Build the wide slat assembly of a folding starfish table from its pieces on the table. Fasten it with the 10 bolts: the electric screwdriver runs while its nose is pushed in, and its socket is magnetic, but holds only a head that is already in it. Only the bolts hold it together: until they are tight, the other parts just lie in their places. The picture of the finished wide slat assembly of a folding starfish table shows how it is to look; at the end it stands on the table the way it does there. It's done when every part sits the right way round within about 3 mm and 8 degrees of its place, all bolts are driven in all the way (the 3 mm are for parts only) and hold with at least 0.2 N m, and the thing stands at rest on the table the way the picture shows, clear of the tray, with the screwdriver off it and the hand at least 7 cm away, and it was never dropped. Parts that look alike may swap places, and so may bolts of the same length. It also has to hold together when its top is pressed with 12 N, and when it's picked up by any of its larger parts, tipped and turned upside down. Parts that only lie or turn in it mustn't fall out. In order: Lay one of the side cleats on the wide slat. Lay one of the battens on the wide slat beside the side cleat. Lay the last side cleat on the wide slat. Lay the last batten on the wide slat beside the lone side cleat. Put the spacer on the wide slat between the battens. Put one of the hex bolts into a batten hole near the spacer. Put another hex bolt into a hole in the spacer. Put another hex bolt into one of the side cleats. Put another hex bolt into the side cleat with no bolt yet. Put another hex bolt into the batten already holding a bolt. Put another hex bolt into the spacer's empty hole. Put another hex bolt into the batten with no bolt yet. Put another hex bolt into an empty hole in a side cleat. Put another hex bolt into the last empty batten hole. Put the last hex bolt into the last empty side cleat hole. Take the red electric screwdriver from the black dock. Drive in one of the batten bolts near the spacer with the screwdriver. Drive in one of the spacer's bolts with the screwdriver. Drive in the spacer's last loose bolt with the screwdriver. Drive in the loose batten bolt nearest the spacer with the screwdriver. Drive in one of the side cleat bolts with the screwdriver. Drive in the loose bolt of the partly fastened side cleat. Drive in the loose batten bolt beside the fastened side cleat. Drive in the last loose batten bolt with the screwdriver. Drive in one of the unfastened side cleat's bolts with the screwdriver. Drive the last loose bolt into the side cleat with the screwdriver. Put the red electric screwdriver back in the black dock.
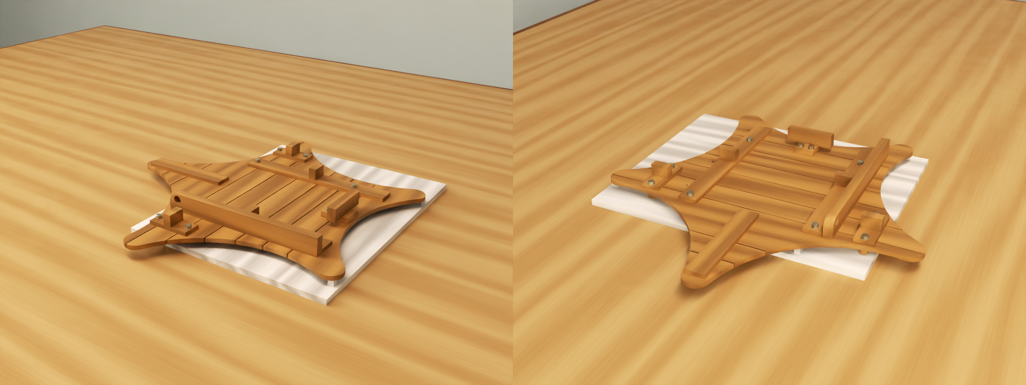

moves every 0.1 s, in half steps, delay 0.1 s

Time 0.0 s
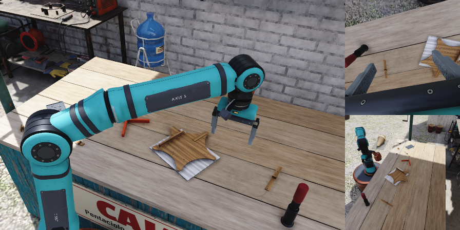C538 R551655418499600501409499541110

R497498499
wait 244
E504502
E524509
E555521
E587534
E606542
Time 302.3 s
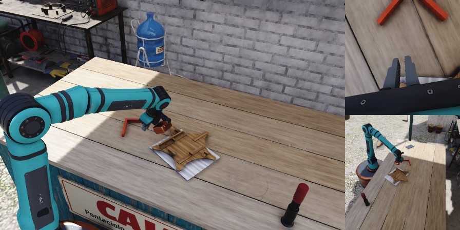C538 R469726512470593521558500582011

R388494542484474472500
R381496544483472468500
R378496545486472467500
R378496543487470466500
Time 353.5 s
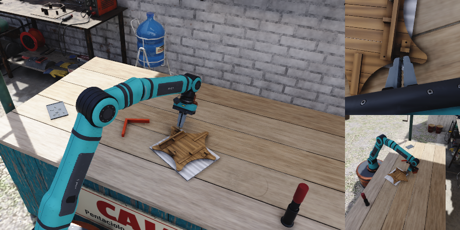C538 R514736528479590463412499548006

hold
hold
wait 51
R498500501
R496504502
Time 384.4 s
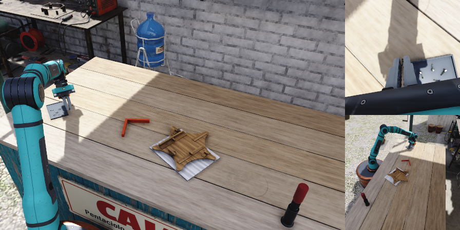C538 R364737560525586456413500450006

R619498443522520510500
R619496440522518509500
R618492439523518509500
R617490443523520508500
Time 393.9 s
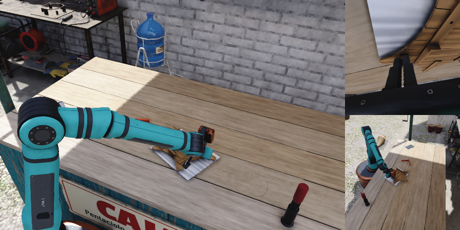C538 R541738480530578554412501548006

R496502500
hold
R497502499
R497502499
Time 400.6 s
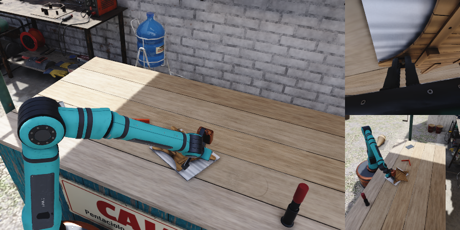C538 R540740481530579554412501548011

R496486502
R493472504
R486462508503500501500
R470452516
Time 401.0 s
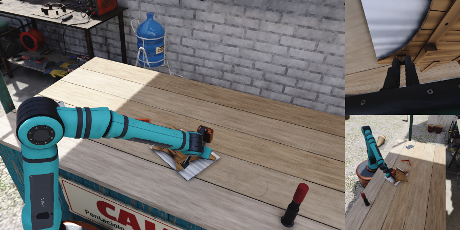C538 R540738481530579554412500548011

R451452527504498500509
R426456536
R404466541505498497500
R385476544505498497500
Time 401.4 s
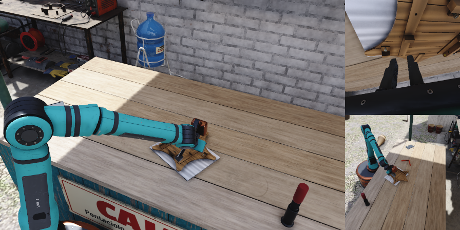C538 R531730486530577556412500547020

R376484544505498497500
R372488544506496499500
R370490545
R371490544506496499500
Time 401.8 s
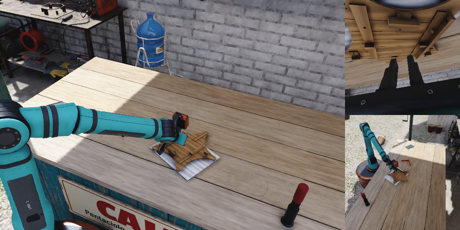C538 R514728493530576558411500547020

R371492543505496497500
R373494546505496497500
R372496548
R369494551506498499500
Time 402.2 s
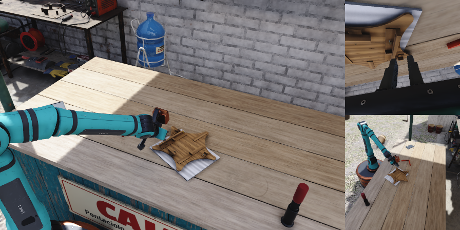C538 R489727501530573561411500545020

R366494550506498499500
R365494548506496499500
R368494549505496497500
R368494550505496497500
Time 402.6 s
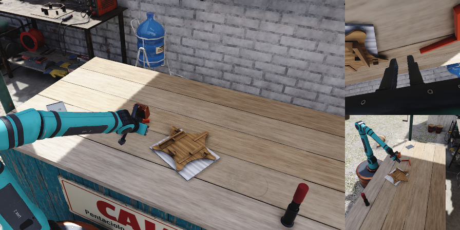C538 R467727510531571563410500544020

R367492552505496497500
R366494550506496499500
R368494548
R369496547506496499500
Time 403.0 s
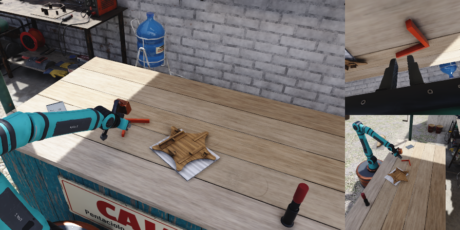C538 R445726518531569565409500543020

R369496547
R371500545506496499500
R373502544506496499500
R370506543506496499500
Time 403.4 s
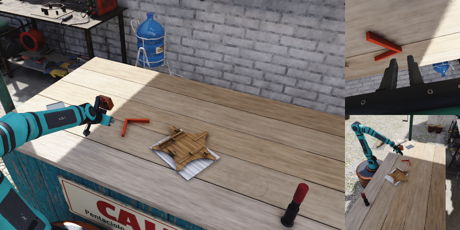C538 R424726526531567568409500541020

R369506545506498499500
R368504548505498498500
R370504552505498498500
R370508552505496498500
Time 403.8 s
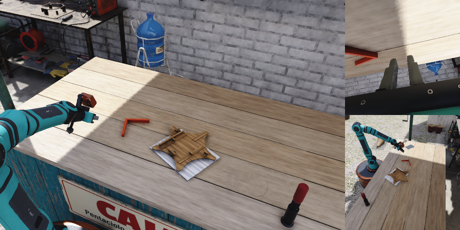C538 R405727533531565570409500540020

R367512550
R366516548506496499500
R366518547
R367520546506496499500
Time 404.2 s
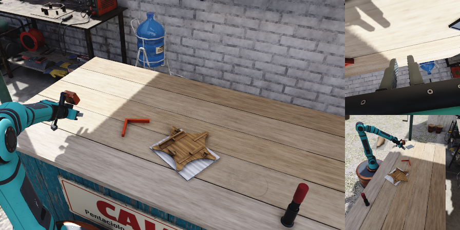C538 R380729542531562572408500539020

R369518545
R370520546506496498500
R371524545
R384526544506498498500
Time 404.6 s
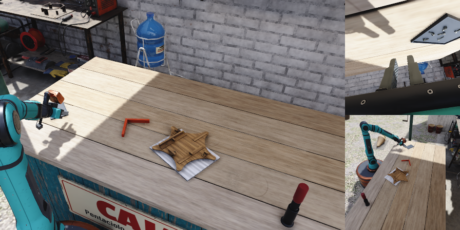C538 R357733550530560574407500537020

R401528538504498500500
R423524529504498500500
R443522519
R465514510
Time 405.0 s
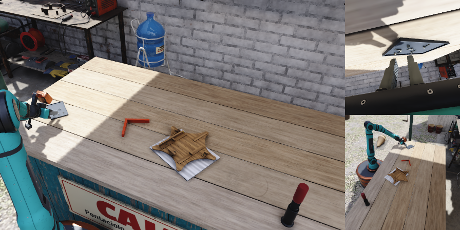C538 R341738556530558576407500537020

R483510505
hold
hold
R499498498
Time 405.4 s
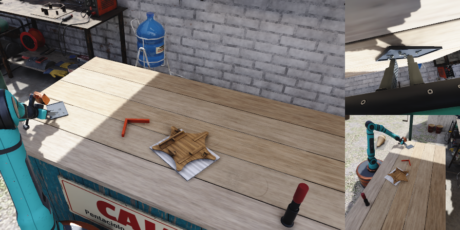C538 R338740558530557576407500536020

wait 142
R501498497502500499491
R504500500502498499500
R506504504
R510506509500496500500
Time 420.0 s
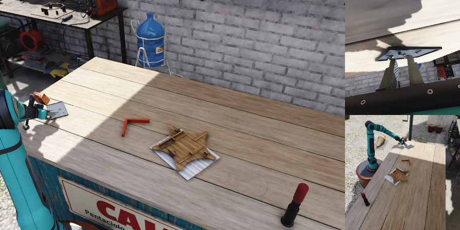C538 R338740558530557577407500536020

R511510511500496500500
R509510507
R505512502
hold
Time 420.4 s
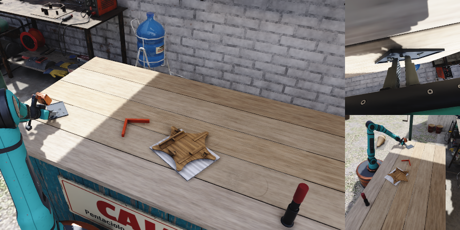C538 R339742560528557577406500534011

R501502497502498499489
R499498498
R499498498500500500500
hold
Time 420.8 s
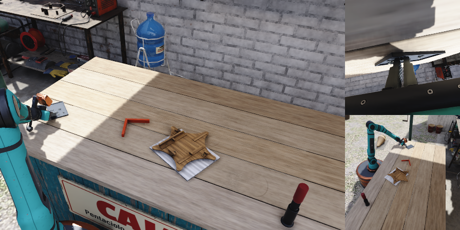C538 R339743560528557578406500534006

hold
R502498499
hold
hold
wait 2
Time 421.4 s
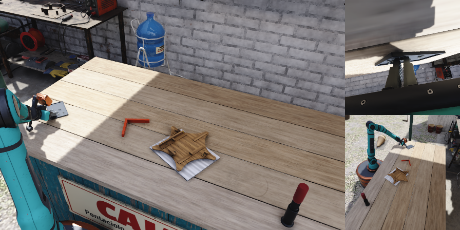C538 R339743560528557577406500534006

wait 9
R501494497
R501490497
R501476497
R504462494
R510446492498502501500
R519434487496504501500
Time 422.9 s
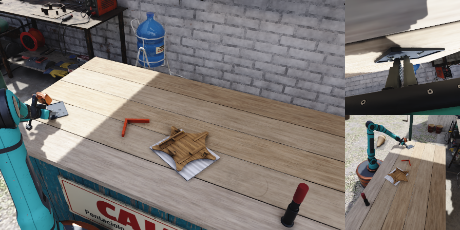C538 R339742560528557577406500534006

R535430485494510502500
R554434480491516504500
R581450477485522506500
R603468472480528509500
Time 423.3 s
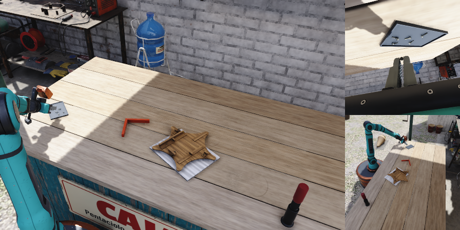C538 R344730558531560574408500538006

R618482470479534512500
R622488467478536514500
R625492468478538515500
R627492468476538515500
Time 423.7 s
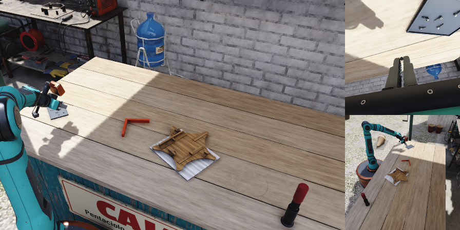C538 R363726553538570560416500554006

R627492467477538516500
R626492465478538518500
R627492461482538519500
R627488460483540520500
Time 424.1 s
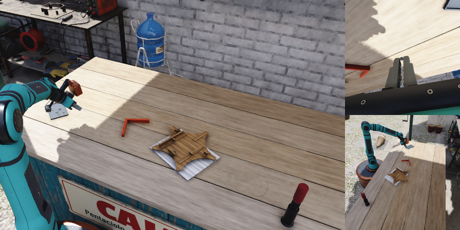C538 R383725548542581542429500571006

R628486462484540521500
R627484463484538520500
R627486465485538521500
R630488466485538524500
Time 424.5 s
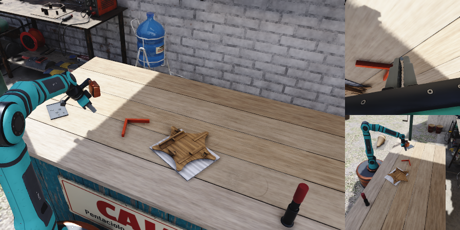C538 R402724542539588527444499583006

R630490467488538525500
R629492467490538524500
R626492468492538525500
R623492470491538524500
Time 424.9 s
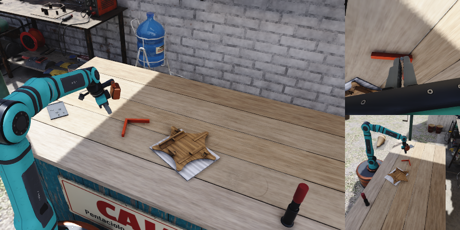C538 R423722537529595512464499593006

R621492471493538525500
R622494471494538525500
R623498471497538526500
R624502473499538526500
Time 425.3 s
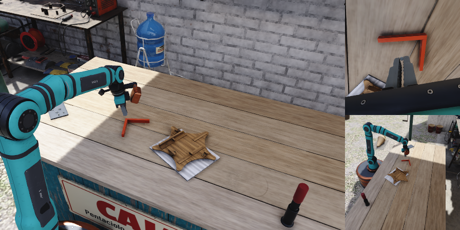C538 R446721532514599502488500599006

R622504474500538526500
R620502477502538526500
R621500478503536526500
R622500477505536526500
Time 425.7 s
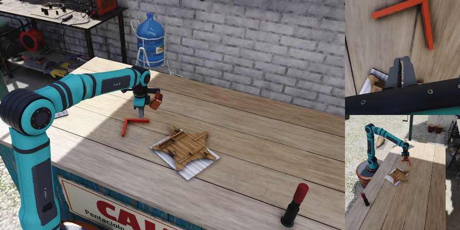C538 R467722528498600501511499599006

R622498476506536525500
R616496477507538525500
R616490477509538525500
R618488473511538526500
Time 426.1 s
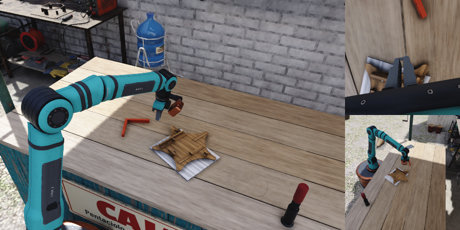C538 R488722524483598506532500595006

R618490472511536523500
R614498475513534523500
R602514482512530518500
R585532486511524514500
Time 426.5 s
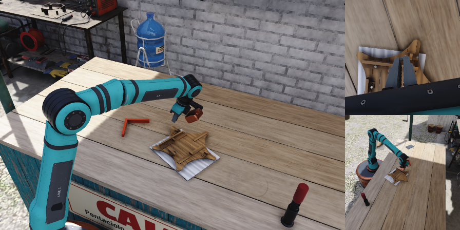C538 R508720520471594517551500586006

R561552491508516509500
R540566494506512505500
R522566496
R508560497
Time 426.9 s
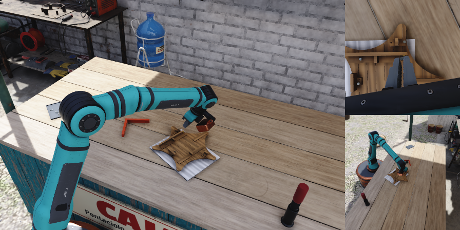C538 R521728519467591526561500579006

R499544498
R496526498
R496512498
hold
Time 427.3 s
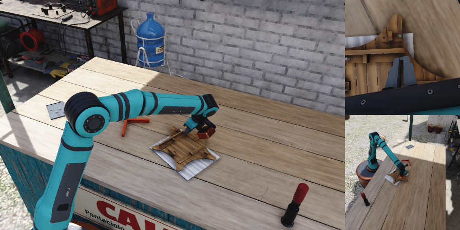C538 R522737518467590527562499578006

hold
hold
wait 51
R494500499
hold
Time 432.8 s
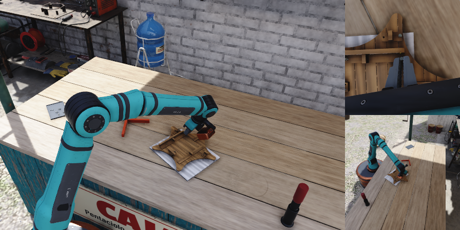C538 R522738518467591527562499578006

R494502499
hold
R497502500
R497502500
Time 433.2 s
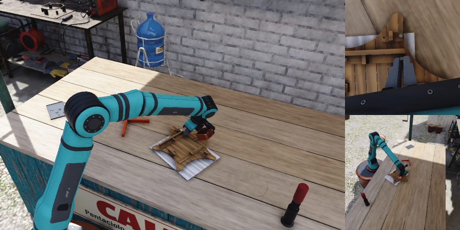C538 R521739518467591527562499578006

R497504500
hold
hold
hold
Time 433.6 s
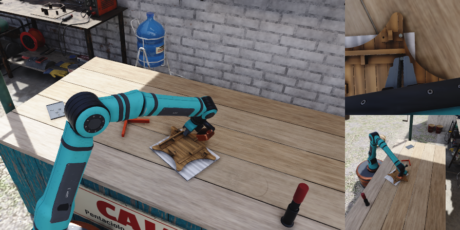C538 R521739518467591527562499578006

hold
hold
R499498498
hold
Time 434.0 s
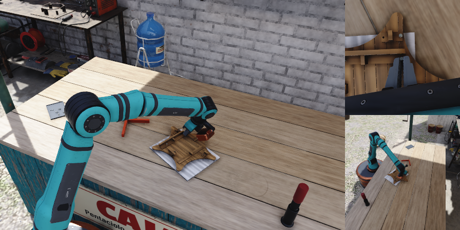C538 R521740518467591527562499578006

hold
hold
hold
hold
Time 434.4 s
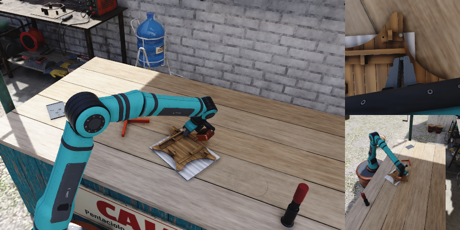C538 R521740518467591527562499578006

hold
hold
hold
hold
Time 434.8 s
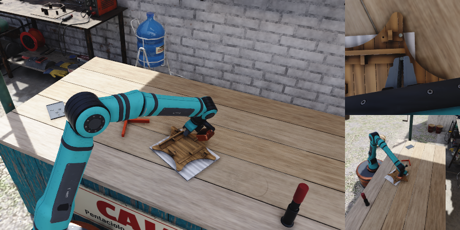C538 R521740518467591527562499578006

hold
hold
hold
hold
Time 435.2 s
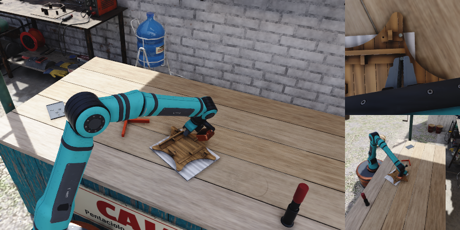C538 R521740518467591527562499578006

hold
hold
hold
hold
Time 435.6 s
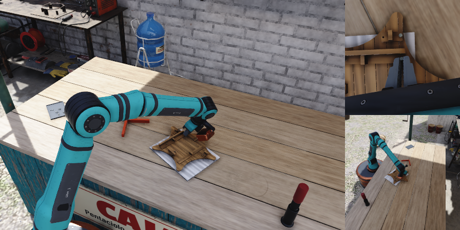C538 R521740518467591527562499578006

hold
hold
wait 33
R497496500500500500514
R497496500500500500505
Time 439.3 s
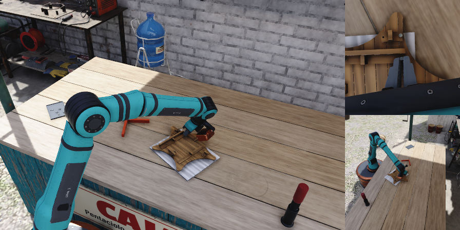C538 R521740518467591527562499578006

hold
hold
hold
R497492500
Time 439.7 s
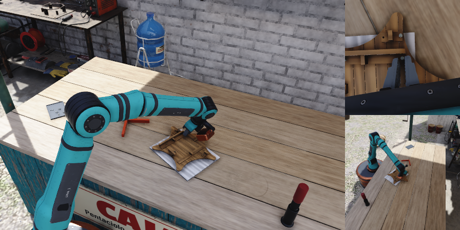C538 R521740518467590527562499578011

R498484501
R494468505
R485456507498498497500
R466448512496496495500
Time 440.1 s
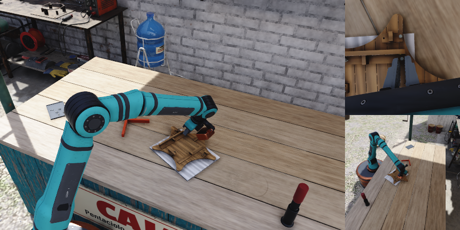C538 R521738519467590527562499578011

R446448515494494492509
R425456518490492487500
R407468520488492484500
R391480521486490481500
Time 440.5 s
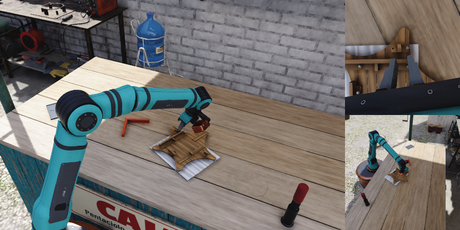C538 R514730521470593523560500580020

R382488524485490479500
R378494528485488479500
R377496529487488477500
R373500526487488477500
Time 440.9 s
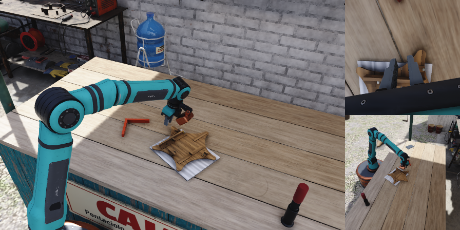C538 R495728525480597513555500583020

R370500523488488477500
R370498525485488476500
R373496528487488478500
R375494531487488477500
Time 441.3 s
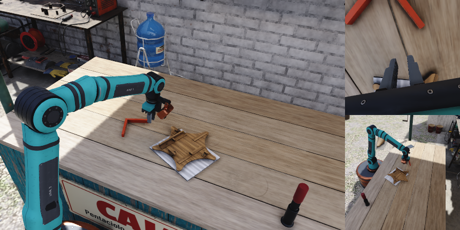C538 R474728530493600504549500587020

R374494532488488477500
R373492534488488477500
R375492535490488476500
R376494532491488476500
